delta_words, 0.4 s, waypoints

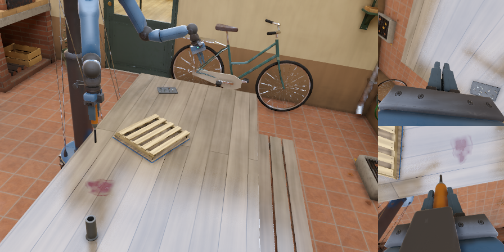R -351 776 1227, 2 100 -7, -16 -6 -98, 30. L 177 740 1982, 43 90 -8, -90 42 -12, 8. Base. Camera 1065, 6 54 84, 99 -12 0

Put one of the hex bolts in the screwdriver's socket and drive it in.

R up 1 close 29 L left 64 down 106 away 76 tipnear 2 ccw 20 tipleft 12 open 1 B500500500
